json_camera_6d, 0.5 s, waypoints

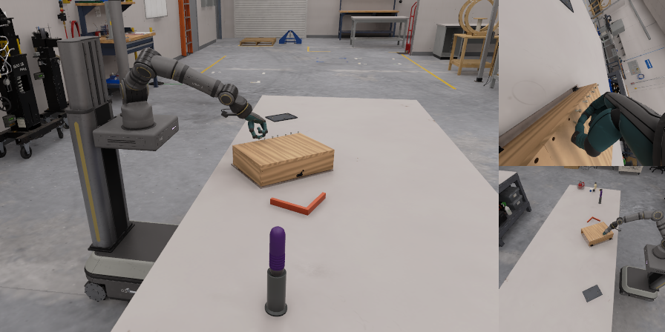R 44 -104 1524, 22 97 10, 82 -24 52, 0, tips 15 33 90, 16 44 91, 5 37 57. Base. Camera 607, -1 -92 -40
{"arm": {"position": [0.044, -0.104, 1.524], "rotation": [-0.527, 0.029, 0.849, 0.822, -0.236, 0.518], "gripper": 0.000, "thumb": [0.015, 0.033, 0.090], "index": [0.016, 0.044, 0.091], "middle": [0.005, 0.037, 0.057]}, "base": [0.000, 0.000, 0.000]}

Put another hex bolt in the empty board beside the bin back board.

{"arm": {"position": [0.044, -0.101, 1.527], "rotation": [-0.541, -0.014, 0.841, 0.820, -0.234, 0.523], "gripper": 0.000, "thumb": [0.015, 0.035, 0.089], "index": [0.016, 0.043, 0.090], "middle": [0.005, 0.037, 0.058]}, "base": [0.000, 0.000, 0.000]}
